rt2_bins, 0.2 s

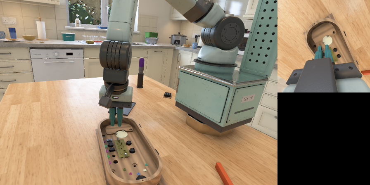R 417 -41 85, -9 -16 -98, -87 49 0, 11. Camera 606 414 370, -47 -81 -35, -87 48 7

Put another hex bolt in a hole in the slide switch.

0 120 116 142 144 120 118 178
